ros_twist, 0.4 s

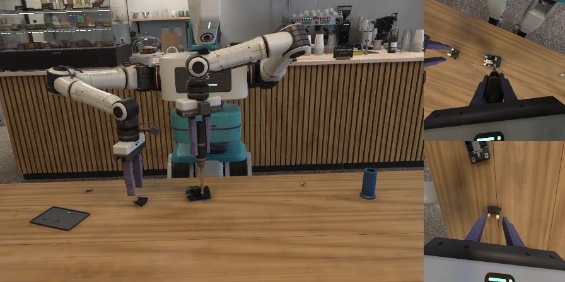R 411 -219 56, 0 0 -100, 98 -20 0, 47. L 396 -3 174, 0 -1 -100, -50 86 0, 31. Base. Camera 1406 72 552, -94 -4 -33, -3 100 -4

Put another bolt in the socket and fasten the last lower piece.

right_twist: {linear: {x: 0.000, y: -0.001, z: -0.001}, angular: {x: 0.00, y: 0.00, z: 0.00}}
right_gripper: {position: 0.047}
left_twist: {linear: {x: -0.003, y: 0.000, z: -0.008}, angular: {x: 0.00, y: 0.00, z: 0.00}}
left_gripper: {position: 0.021}
cmd_vel: {linear: {x: 0.000, y: 0.000}, angular: {z: 0.000}}
